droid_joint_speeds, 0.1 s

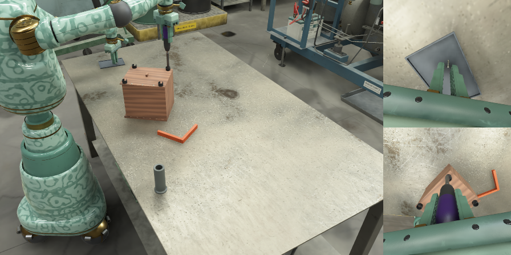R joints 104 14 -97 51 136 -112 53, 610 -139 1097, 0 0 -100, 34 -94 0, 30. L joints 39 36 -31 61 76 -99 -14, 502 417 777, 0 0 -100, -75 -67 0, 13. Torso joints 368. Base. Camera 7 -1523 1711, 37 71 -59, 88 -47 -1

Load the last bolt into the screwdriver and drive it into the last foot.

[0.00, 0.00, 0.00, 0.00, 0.00, 0.00, 0.00, 1.00, 0.00, 0.00, 0.00, 0.00, 0.00, 0.00, 0.00, 0.88, 0.000, 0.000, 0.000, 0.00]
